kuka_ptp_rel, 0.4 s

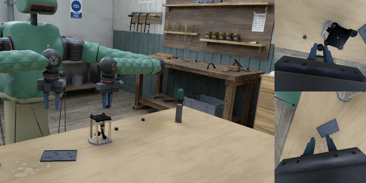R joints 90 46 -87 129 -89 92 -52, 580 -119 972, 0 0 -100, 70 71 0, 36. L joints 76 54 -78 132 84 -97 78, 565 181 927, 0 1 -100, 0 -100 -1, 21. Torso joints 616. Camera 1698 -585 1344, -74 63 -24, 64 77 5

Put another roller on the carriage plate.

L: PTP_REL {A1 -0.54, A2 -2.30, A3 -0.50, A4 -1.14, A5 -1.12, A6 0.04, A7 1.06}
L: GRIP(0.0)
